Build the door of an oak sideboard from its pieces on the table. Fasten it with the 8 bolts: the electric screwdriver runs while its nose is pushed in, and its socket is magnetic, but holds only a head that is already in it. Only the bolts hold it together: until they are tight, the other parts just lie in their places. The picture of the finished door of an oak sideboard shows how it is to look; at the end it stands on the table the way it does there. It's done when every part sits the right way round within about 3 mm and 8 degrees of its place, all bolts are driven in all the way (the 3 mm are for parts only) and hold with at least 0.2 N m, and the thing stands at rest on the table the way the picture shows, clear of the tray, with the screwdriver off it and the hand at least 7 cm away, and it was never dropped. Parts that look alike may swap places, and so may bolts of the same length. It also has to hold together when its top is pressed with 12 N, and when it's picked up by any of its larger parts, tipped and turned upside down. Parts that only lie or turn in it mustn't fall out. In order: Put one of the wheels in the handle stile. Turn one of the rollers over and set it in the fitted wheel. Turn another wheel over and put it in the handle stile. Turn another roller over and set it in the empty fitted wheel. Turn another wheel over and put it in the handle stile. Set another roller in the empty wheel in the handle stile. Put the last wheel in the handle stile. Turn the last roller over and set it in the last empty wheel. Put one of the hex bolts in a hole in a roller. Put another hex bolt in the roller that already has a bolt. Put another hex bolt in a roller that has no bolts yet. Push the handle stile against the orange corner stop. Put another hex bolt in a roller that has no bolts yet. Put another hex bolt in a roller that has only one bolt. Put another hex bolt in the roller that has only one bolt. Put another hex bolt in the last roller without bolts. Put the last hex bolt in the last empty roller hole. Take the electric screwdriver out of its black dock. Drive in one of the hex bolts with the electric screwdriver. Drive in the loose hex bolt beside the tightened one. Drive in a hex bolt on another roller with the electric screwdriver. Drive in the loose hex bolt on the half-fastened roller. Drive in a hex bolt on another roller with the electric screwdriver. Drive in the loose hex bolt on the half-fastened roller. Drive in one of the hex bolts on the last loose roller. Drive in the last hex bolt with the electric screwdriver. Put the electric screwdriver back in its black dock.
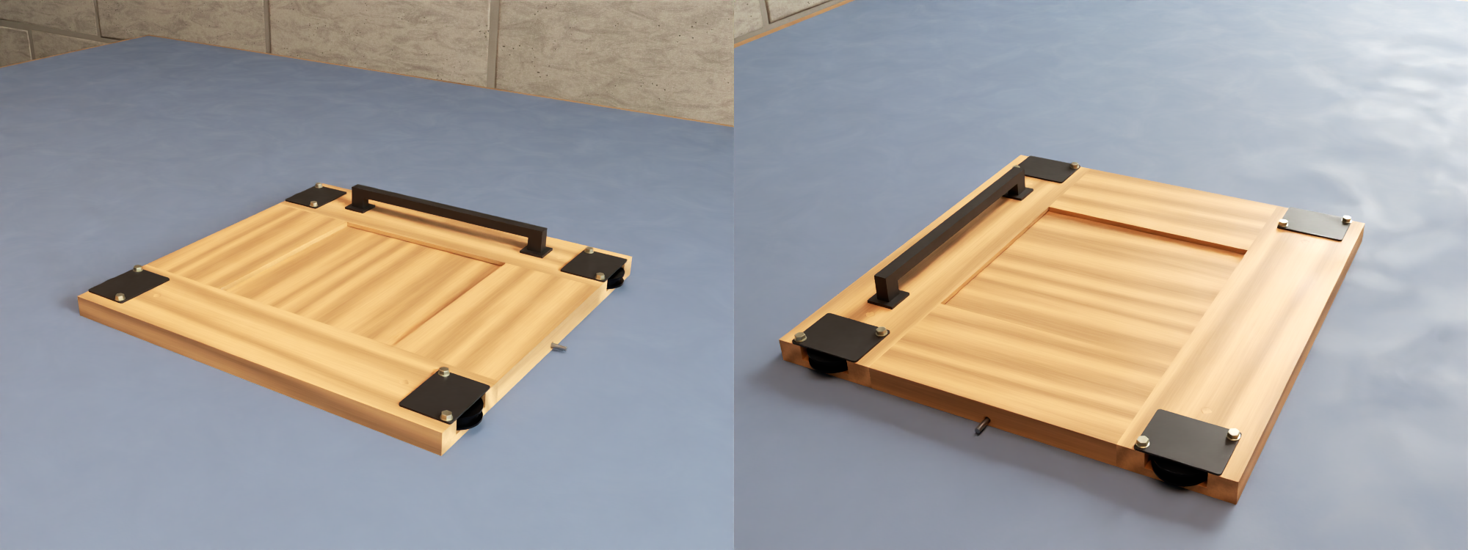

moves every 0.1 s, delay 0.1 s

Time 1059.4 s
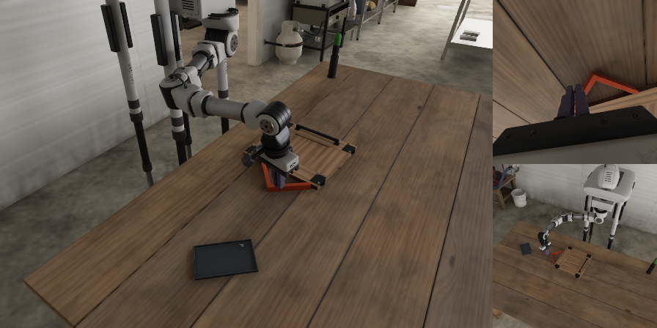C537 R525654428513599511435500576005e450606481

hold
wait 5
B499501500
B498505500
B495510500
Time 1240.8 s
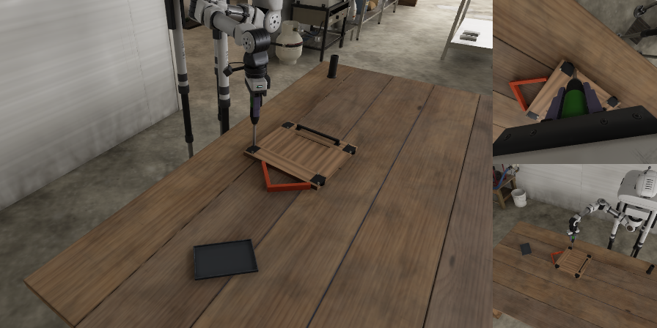C537 R508631494500600500481500598032e462568571

R500506500
hold
hold
hold
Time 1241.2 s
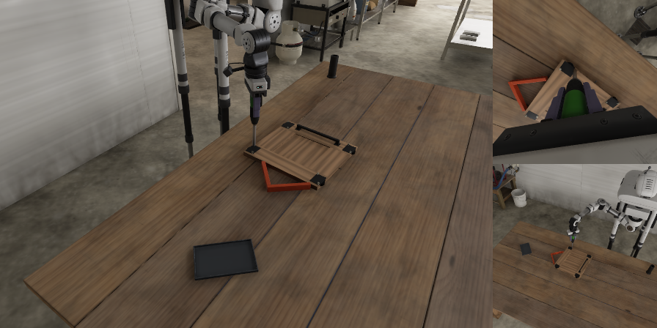C537 R508631494500600500480500598032e462568571

hold
hold
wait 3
Re508477503
hold
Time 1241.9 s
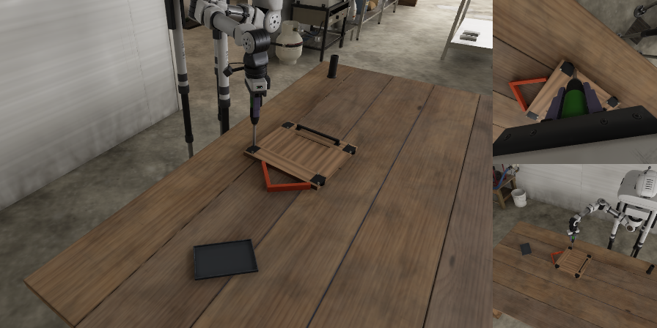C537 R508631494500600500481500598032e463564571

hold
hold
hold
hold
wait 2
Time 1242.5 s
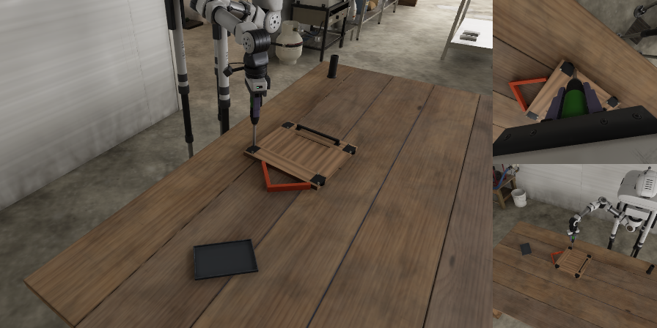C537 R509631494500600500481500598032e465561572

R500504500
R500501500
R500499500
R501499498501500501500
R503500495504499503500
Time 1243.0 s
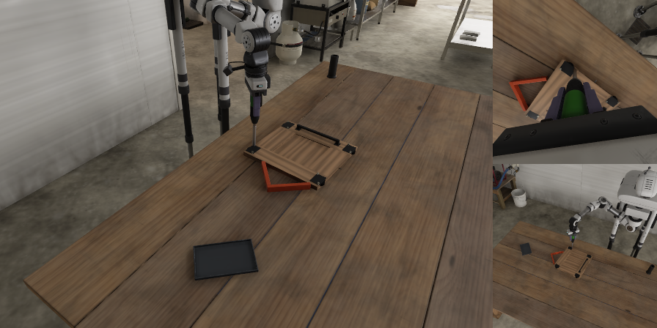C537 R509630493500600501481499598032e465561571

R507501491508499506500
R510502487511500509500
R512504485512500510500
R512505485513500510500
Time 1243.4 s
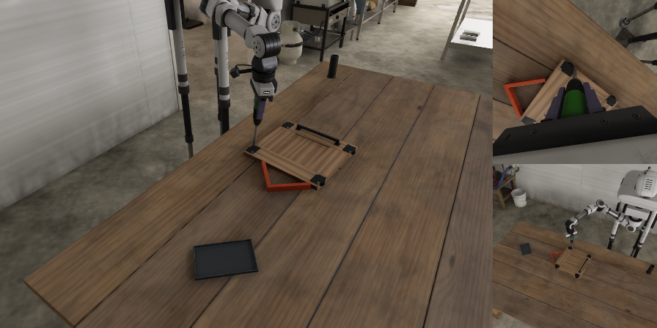C537 R512631489490599514481485597032e474562564

R510505486511500509500
R509505488509500508500
R506504492506500506500
R504501495503500503500
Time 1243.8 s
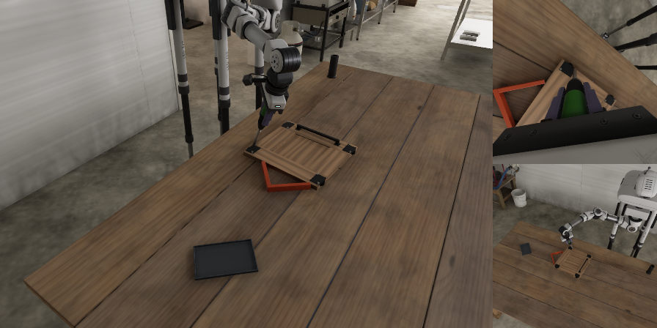C537 R516633484477592531484465593032e497570550

R501498498501500501500
R500495499
hold
hold
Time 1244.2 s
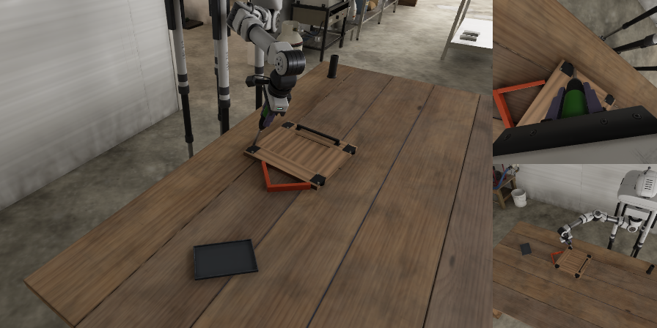C537 R516632483476592531485465592032e498570549

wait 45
R500497500
R499491500499500500500
R496484501497500498500
R488481504490500492500
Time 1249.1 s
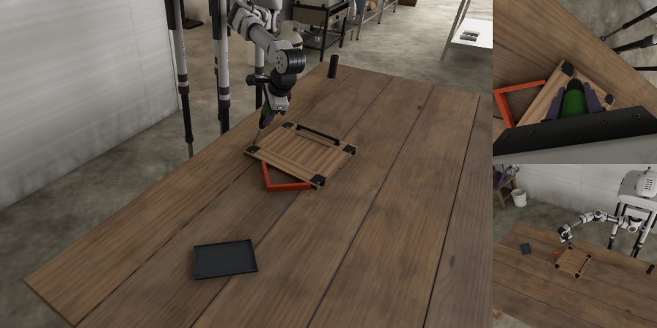C537 R516630483476592530485466593032e497568550

R480481506484500487500
R477486507483500486500
R481492506485500487500e448494534
R486497504488500490500e459505526
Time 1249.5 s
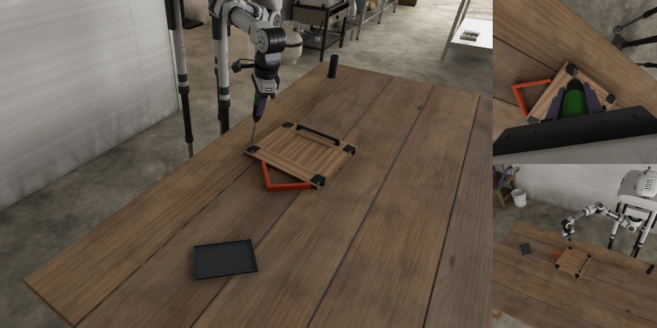C537 R509624485490599513481485597032e480561560

R490499503492501494500
R495499502496501497500
hold
hold
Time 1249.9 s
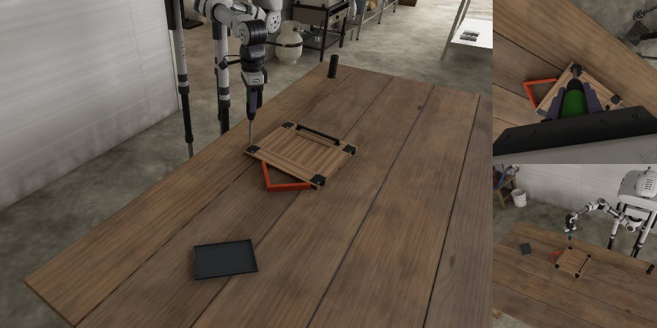C537 R505623487500600500481500598032e468562569

hold
hold
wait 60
R501501497
R503504490
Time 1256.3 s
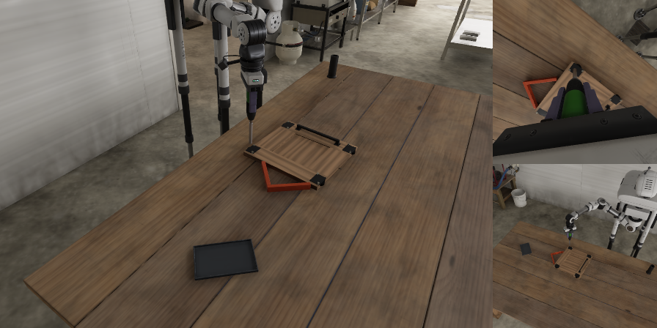C537 R505624486500600500481500598032e468562568

R504508487
R504511489
R502510494
R501508498
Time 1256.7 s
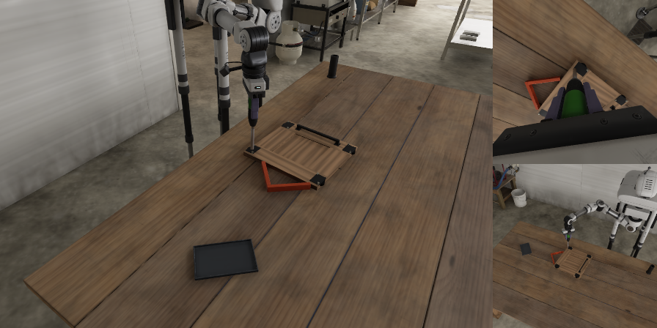C537 R507628482500600501481499598032e471565565

R501505501
hold
hold
hold
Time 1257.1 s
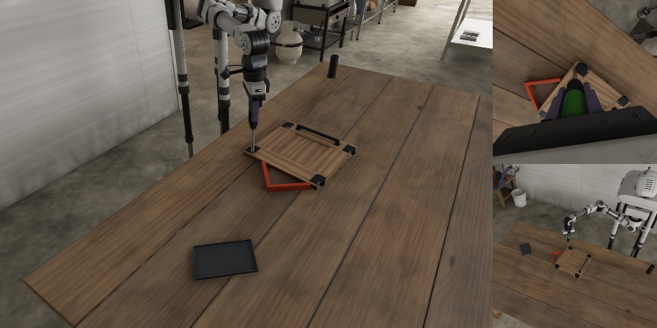C537 R507629482500600500481500598032e471566565

hold
hold
hold
hold
hold
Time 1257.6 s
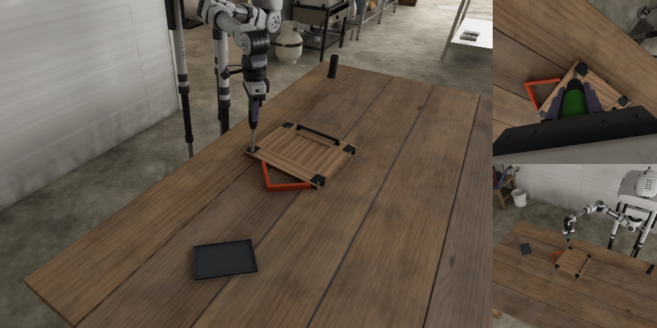C537 R507629482500600500481500598032e471566565

R500501500
R500502500
R500504500
hold
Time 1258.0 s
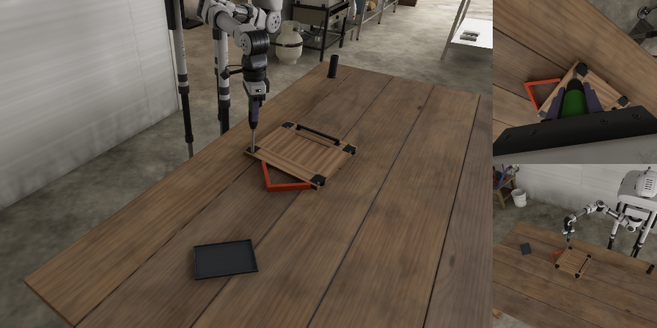C537 R507629482500600500481500598032e471566565

R500504500
R500504500
hold
R500504500
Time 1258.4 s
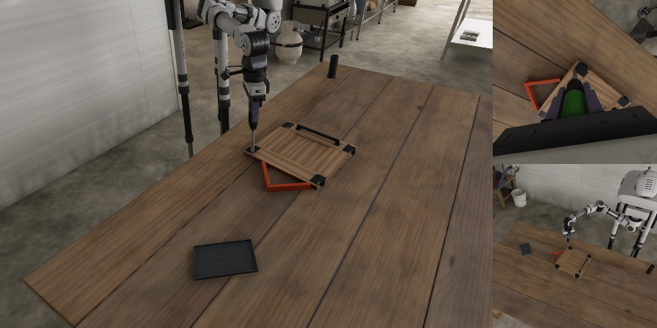C537 R507630482500600500481500598032e471566565

R500504500
hold
R500504500
R500504500
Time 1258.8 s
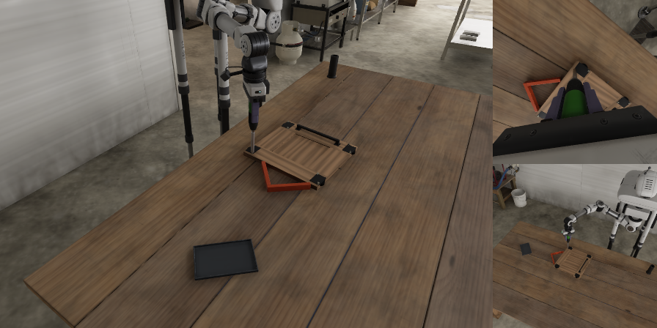C537 R507630482500600500481500598032e471566565

R500505500
hold
R500505500
hold
